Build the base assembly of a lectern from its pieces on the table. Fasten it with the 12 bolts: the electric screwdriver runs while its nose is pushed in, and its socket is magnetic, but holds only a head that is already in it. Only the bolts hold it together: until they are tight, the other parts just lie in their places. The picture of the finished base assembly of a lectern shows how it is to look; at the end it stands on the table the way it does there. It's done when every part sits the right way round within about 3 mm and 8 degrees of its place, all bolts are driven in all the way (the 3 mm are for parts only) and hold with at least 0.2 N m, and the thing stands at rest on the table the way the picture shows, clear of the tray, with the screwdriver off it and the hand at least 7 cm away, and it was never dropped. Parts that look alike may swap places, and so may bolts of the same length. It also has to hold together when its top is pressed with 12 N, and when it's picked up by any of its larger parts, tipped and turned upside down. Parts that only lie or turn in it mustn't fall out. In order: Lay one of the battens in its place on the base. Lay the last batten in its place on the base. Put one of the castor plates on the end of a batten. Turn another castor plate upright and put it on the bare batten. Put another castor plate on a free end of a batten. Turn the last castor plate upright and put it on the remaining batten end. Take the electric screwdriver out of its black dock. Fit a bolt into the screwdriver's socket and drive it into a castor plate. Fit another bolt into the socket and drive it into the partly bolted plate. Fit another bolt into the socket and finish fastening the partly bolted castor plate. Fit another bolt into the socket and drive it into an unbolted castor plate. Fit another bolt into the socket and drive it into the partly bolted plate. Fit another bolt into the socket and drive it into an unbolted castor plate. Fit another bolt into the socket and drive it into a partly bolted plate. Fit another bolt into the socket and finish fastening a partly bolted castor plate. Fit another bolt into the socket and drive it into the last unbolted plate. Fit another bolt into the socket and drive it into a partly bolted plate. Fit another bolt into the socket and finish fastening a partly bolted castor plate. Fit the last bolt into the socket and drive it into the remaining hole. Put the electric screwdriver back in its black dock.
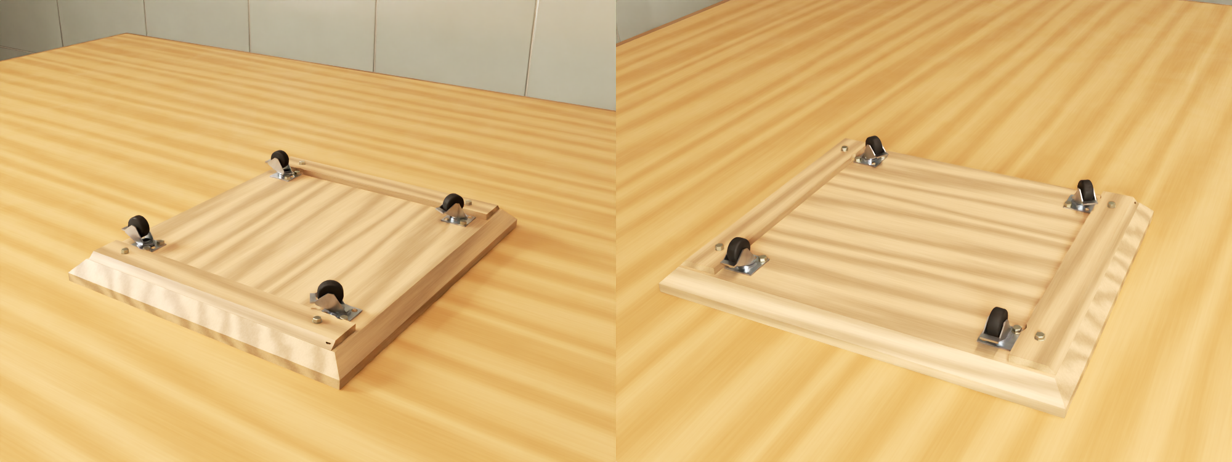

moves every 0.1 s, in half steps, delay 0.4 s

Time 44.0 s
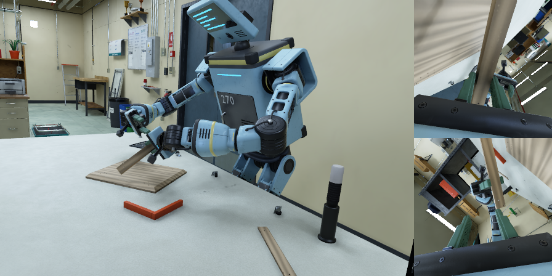C512 R439554563555500417541587527048e446543676 L451573538450549572435424506030e550533478

L507542522447494459500
L509538519450494463500e408464576
L509532517454496467500
L507528514464498474500
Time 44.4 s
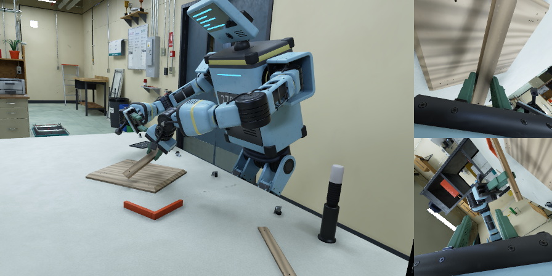C512 R438553565555500417541587527048e446543677 L452583543469585543416454529030e531518483

L505526512477498481500
L502524506487498489500
L502524502
R500500500 L502522500
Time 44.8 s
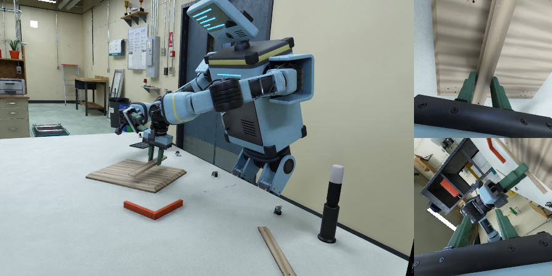C512 R438553565555500417541587527048e446543677 L454591547493599509407491536030e514513499

L500518502500502500500
L500512502
L500508502500500500500
hold
